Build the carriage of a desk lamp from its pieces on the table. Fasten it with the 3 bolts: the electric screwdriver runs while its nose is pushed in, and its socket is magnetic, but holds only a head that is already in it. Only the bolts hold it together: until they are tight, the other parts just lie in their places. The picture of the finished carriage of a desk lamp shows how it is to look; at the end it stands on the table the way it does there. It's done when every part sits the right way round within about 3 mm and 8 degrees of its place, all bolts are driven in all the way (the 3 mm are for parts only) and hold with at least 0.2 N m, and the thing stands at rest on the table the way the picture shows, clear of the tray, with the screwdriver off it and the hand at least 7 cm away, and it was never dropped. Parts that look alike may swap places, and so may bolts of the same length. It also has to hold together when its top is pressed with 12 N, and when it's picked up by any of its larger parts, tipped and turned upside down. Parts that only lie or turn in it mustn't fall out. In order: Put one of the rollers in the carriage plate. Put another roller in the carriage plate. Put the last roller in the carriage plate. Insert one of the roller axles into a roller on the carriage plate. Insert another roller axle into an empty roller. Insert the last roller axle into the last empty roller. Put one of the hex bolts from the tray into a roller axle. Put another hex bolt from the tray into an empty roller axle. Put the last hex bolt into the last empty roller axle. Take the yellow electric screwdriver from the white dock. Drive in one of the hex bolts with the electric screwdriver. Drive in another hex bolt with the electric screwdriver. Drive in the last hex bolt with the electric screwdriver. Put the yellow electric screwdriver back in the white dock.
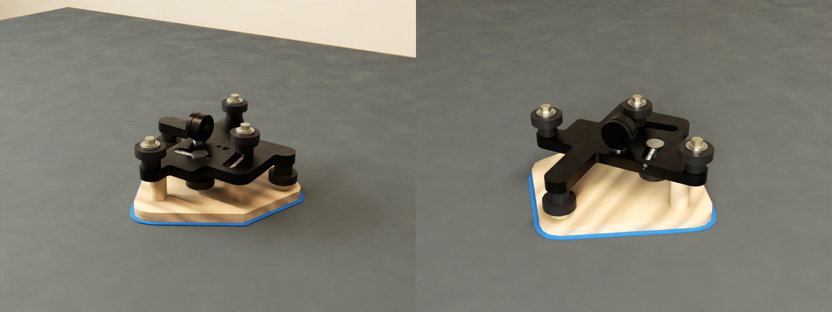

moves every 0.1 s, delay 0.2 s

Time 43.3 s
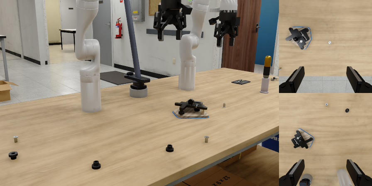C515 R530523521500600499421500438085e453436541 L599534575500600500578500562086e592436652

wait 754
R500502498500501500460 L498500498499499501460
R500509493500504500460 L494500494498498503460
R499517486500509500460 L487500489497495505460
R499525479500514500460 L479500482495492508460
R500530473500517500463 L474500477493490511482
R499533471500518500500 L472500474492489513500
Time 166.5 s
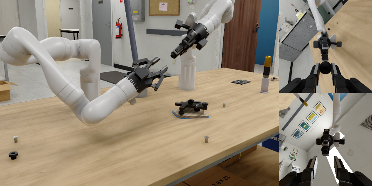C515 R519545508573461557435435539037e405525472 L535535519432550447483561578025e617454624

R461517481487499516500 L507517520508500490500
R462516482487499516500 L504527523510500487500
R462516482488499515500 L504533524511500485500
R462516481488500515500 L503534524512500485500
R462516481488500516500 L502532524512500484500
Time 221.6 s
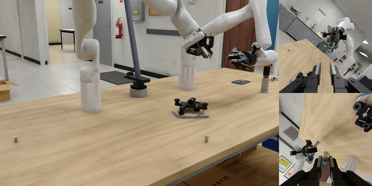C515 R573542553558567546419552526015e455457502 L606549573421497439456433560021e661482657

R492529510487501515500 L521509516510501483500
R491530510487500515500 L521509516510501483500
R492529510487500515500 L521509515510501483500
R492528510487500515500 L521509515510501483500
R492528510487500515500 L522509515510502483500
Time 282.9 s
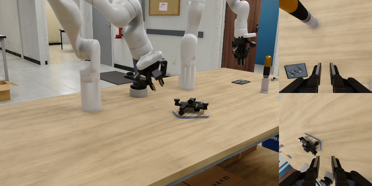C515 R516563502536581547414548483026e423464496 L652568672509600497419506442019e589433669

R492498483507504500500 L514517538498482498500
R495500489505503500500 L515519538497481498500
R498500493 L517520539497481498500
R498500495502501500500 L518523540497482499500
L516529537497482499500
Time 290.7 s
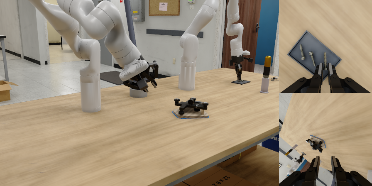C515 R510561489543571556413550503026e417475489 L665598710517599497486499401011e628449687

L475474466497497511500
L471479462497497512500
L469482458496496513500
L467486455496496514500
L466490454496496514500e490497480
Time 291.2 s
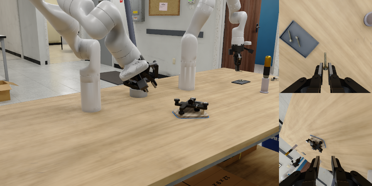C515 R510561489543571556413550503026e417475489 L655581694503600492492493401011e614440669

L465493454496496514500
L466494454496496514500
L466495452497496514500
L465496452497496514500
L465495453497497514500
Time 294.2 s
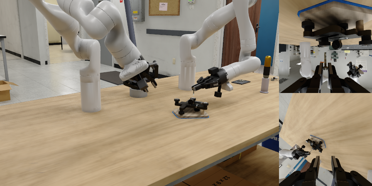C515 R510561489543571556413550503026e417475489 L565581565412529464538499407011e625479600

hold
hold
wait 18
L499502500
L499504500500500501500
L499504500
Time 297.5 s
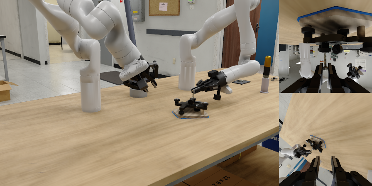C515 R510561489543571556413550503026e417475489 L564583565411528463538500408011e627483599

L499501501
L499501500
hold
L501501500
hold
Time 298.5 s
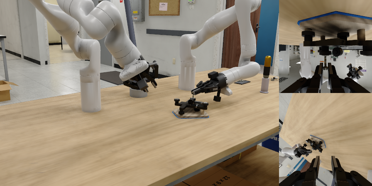C515 R510561489543571556413550503026e417475489 L565585566411528463538500408011e627485598

L499504500
L500503500
L500503500
L500503500
L500502500
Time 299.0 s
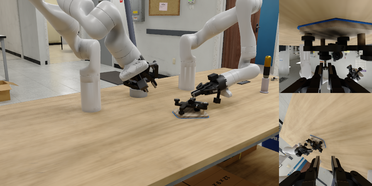C515 R510561489543571556413550503026e417475489 L564587565411528463538500408011e628487597

hold
hold
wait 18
L500500501500500500514
L500500500500500500511
L500500500
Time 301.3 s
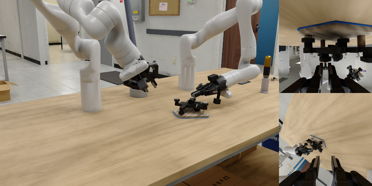C515 R510561489543571556413550503026e417475489 L564588565411528463538500408011e629488597

hold
hold
hold
hold
hold
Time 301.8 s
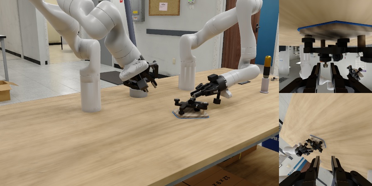C515 R510561489543571556413550503026e417475489 L564588566411528463538500408022e629488597

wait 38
L500500500500500500478
hold
hold
hold
hold
hold
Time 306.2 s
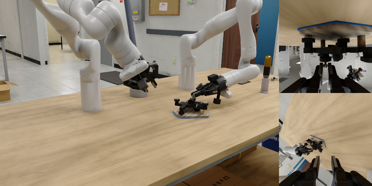C515 R510561489543571556413550503026e417475489 L564588566411528463538500408011e629488597

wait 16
L500500500501500499500
hold
L500499500501500499500
hold
L500499500501500499500
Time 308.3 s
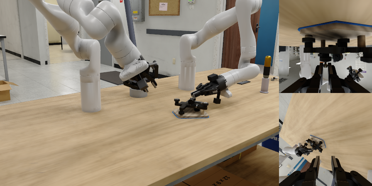C515 R510561489543571556413550503026e417475489 L564588566411529464538500408011e628487597

L500500500502500500500
hold
L501500499
L501501499500500499500
L500501500
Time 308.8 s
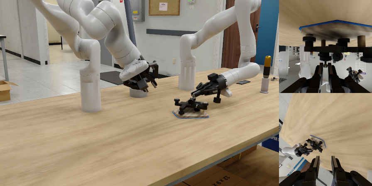C515 R510561489543571556413550503026e417475489 L565588566412530464538502408011e627486597

hold
hold
L499500499
L500501499
L501501500
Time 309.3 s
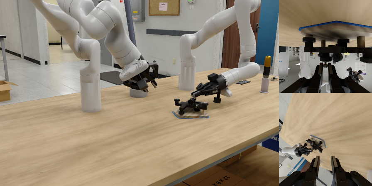C515 R510561489543571556413550503026e417475489 L565588565412531464538502408011e627485597

hold
hold
hold
hold
hold
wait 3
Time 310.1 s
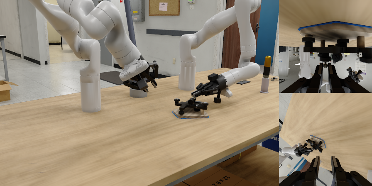C515 R510561489543571556413550503026e417475489 L565588565412530464538502408011e627486597

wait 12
L500501501
L500500501
L500499501
hold
L500500500
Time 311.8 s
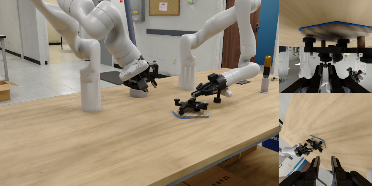C515 R510561489543571556413550503026e417475489 L565588566412530464538502408011e627486597

L499500500
hold
hold
L500500500
L501501500
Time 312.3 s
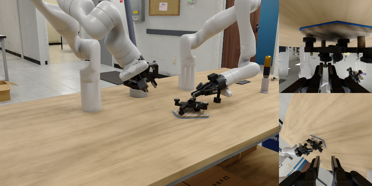C515 R510561489543571556413550503026e417475489 L565588566412531464538502408011e627485597

hold
L500501499
hold
hold
hold
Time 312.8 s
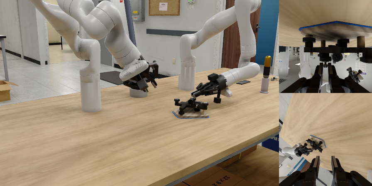C515 R510561489543571556413550503026e417475489 L565588565412530464538502408011e627486597

L500501500
hold
hold
hold
hold
hold
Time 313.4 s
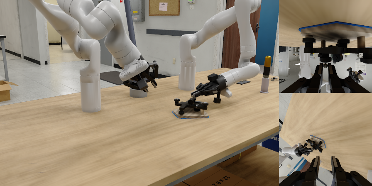C515 R510561489543571556413550503026e417475489 L564588565412530464538502408011e627486597

hold
hold
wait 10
L500501500500500500514
L500501500500500500511
hold
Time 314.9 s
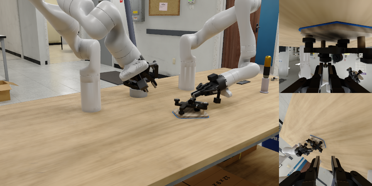C515 R510561489543571556413550503026e417475489 L564588565412530464538502408011e627486597

hold
hold
hold
hold
hold
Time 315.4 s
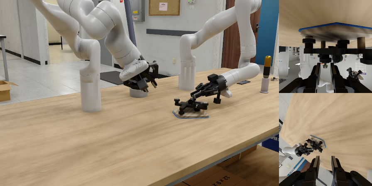C515 R510561489543571556413550503026e417475489 L565589565412530464538502408022e627486597

hold
hold
hold
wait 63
L500492500
L500482501501500500490
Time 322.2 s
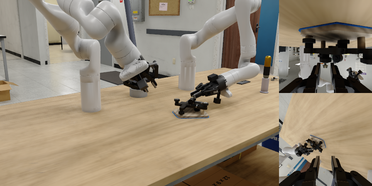C515 R510561489543571556413550503026e417475489 L564589565412530464538502408022e627486597

L506475508501500498500
L513475520501501495500
L523480533501501492500
L528487542501501490500
L531494546502501489500e496471529
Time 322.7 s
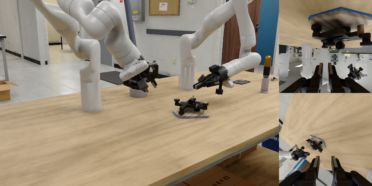C515 R510561489543571556414550503026e417475489 L568578571413535465538501407012e624475604

L531498547502502489500
L531501547502502489500
L532503546502502489500
L533503546503503488500
L533503547503503488500
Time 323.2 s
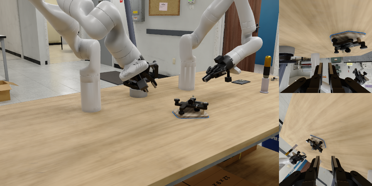C515 R510561489543571556414550503026e417475489 L584576596422553467537496407012e622460620

L533504548503503489500
L534506548503503489500
L534506547503503489500
L533505546503503488500
L533505546503503488500e498493515
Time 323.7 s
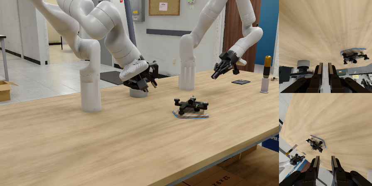C515 R510561489543571556414550503026e417475489 L602578622434570472532493406012e622452634

L534506547503503489500
L534506547504503489500
L534505547504503489500
L534505548504503489500
L533505549504503488500
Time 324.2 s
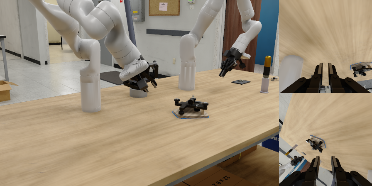C515 R510561489543571556414550503026e417475489 L619581647449583478527492404012e622448644

L533504549504503488500
L533504548504503489500
L533504547504503489500
L533505546504503489500
L535504546504503489500
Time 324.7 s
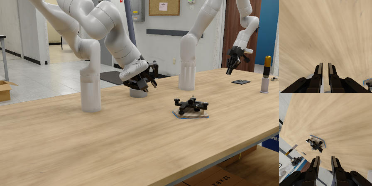C515 R510561489543571556414550503026e417475489 L636583673466593486520493402012e624447654

L535503546504503489500
L534505546504502489500e510504517
L532508546504502489500
L530511546504503489500
L529513544504503489500
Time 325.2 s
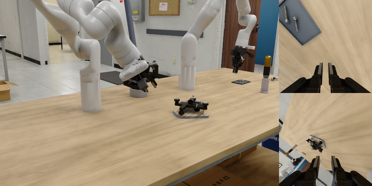C515 R510561489543571556414550503026e417475489 L654586698484599494514496401012e629448664

L523518535503502492500
L516520524502501494500
L510519512
L504515504501500498500
L501511500
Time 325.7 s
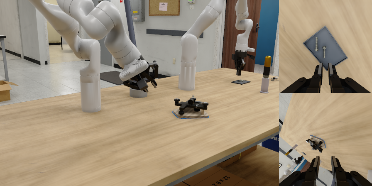C515 R510561489543571556414550503026e417475489 L666594717498600499510500400012e637454676

L500508500
hold
hold
hold
hold
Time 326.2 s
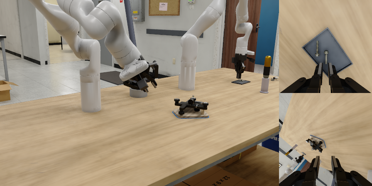C515 R510561489543571556413550503026e417475489 L667599718499600500510500401012e640456679

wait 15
L501505499
L501510499
L500512499
L500509500
L500508499e505504501
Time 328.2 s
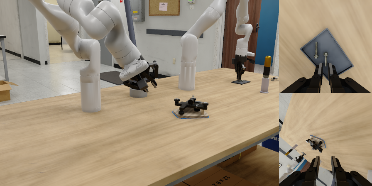C515 R510561489543571556413550503026e417475489 L667601717499600500510500401012e641458679

L500505500
L500503500
hold
hold
L500499500500500499494
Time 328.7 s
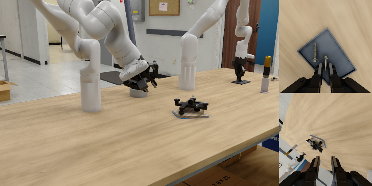C515 R510561489543571556413550503026e417475489 L668604717499600500510500401012e643460680

L500500500500500500494
L500500500500500500488
hold
hold
hold
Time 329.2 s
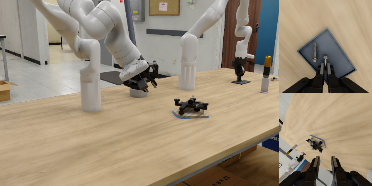C515 R510561489543571556413550503026e417475489 L667604717500600500510500400004e643459680

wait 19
R502500502499499500496 L500497500
R508499509497498498500 L499489500
R515497519494496496500 L498482498500502500500
R522495529490493494500 L495481492500507502500
R527494537487491493500 L491485485500511504500
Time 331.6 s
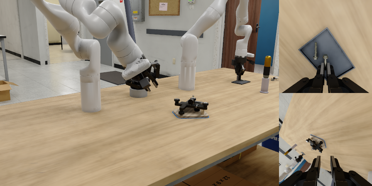C515 R512560492543571555415552499022e418474489 L667601717500600500510500400004e642458680

R531494541486491492500 L489488480501515505500
R533494542486491492500 L487491478501518506500
R532492544486490492500 L486492476500519506500
R531492544485489493500 L485493475499518506500
R531492544485489493500e519482516 L485494475499518506500e492495483
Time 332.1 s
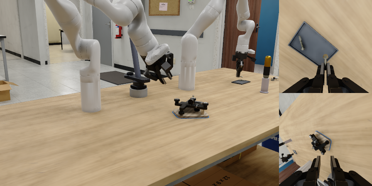C515 R528557512544577545424559472022e422464497 L662594708493600501484500401004e635453672

R531491545486489493500 L485494474498518506500
R530492544486489493500 L485493475498518506500
R531493544485489493500 L485493475498518507500
R531493544485489494500 L486493474498518507500
R531492544485489495500 L486492474497518506500
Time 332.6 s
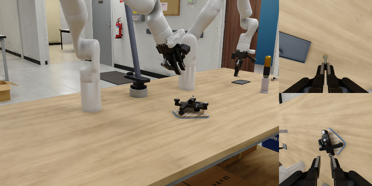C515 R544553536546582533441556442022e435454506 L653590694483598503452494412004e630449665

R531492542485489495500 L485493475496518506500
R530493541486489495500 L486493476496518506500
R529492539486489496500 L486494477496517507500
R527492537486490497500 L487494478497516506500
R525492536487491497500 L488494479496514506500
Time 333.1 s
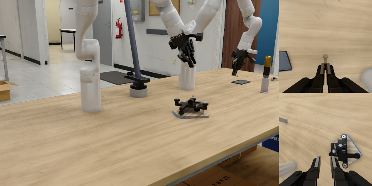C515 R560550559548585521461542418022e454443524 L646586681474596504427483434004e625446660

R524493534488491497500 L488494480496514506500
R525494534488491497500 L489494481496514506500
R526494535487491498500 L488494481495514505500
R526495534488491498500e529501530 L488494480495514506500
R524498528489492498500 L487495478495515506500
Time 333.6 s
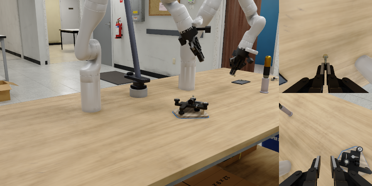C515 R574547579549586510478523405022e469439541 L640583670465593506414471458004e622445657

R520502521491494499500 L486495477494516507500
R515504514495497499500 L484493476493517507500
R510505507497499499500 L484493476493517507500
R506505502 L485493476492516507500
R504504501 L485493476492516508500
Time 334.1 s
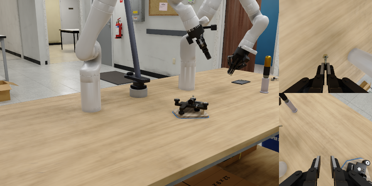C515 R584547591550586503490509401022e483442552 L632579658457590508410458489004e620445655

L485493475492516508500
L486493474492516507500e502503491
L486493475491515507500
L485494476491515507500
L485494477490515508500
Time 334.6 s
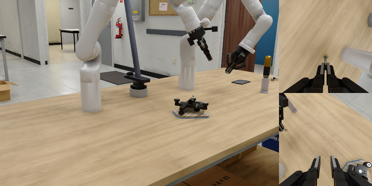C515 R585549592551586502490508401022e485442553 L624575644448585510418447523004e620445652

L484493476490515508500
L485492476490514508500
L486492475490514507500
L485493476489514508500
L485493476489514508500
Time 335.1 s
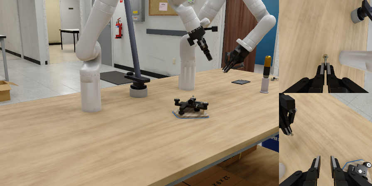C515 R585549592551586502490508401022e485442553 L617572631440579510436445554004e623447649

L485493476489514508500
L485492474489514508500
L485493475489513508500
L485493475488512508500
L485494476487512508500
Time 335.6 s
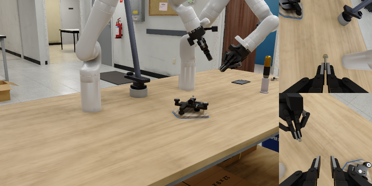C515 R585548592551586502490508401022e485442553 L609568618432573512462451579004e626450646

L486493476487513508500
L486493475487512508500
L486493475488512508500e508510488
L486493476487511508500
L486493477487510508500
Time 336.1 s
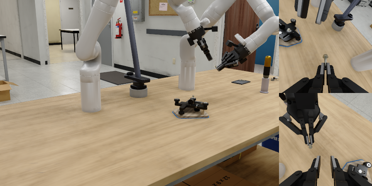C515 R585548592551586502490508401022e485442553 L601564604425565512488469594004e632455642

L489494481489508506500
L492495485492507505500
L493497490495505503500
L495498494496503502500
L497498496497501502500
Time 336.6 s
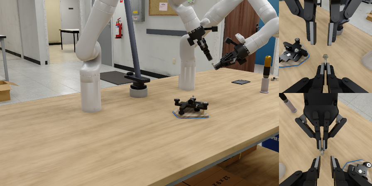C515 R585549592551586502490508401022e485442553 L595561594421559513507487599004e636460637

L499499498
hold
L500500500500501500500
hold
hold
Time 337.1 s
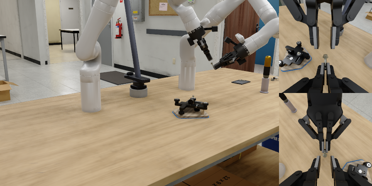C515 R585549592551586502490508401022e485442553 L594560592420558513509491599004e637461636

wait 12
R501502500
R502506501
R504510502
R504510502
R504508501500500499500
